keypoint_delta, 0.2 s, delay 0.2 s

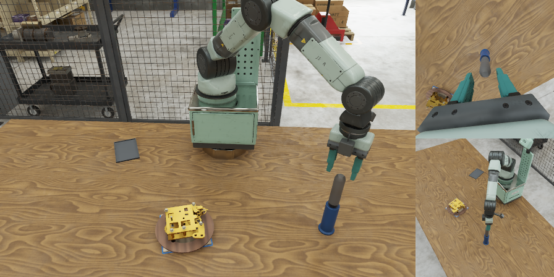R 344 565 652, 0 100 0, 81 0 -58, 52. Camera 806, -2 57 82, 100 3 0

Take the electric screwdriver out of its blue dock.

R500536499
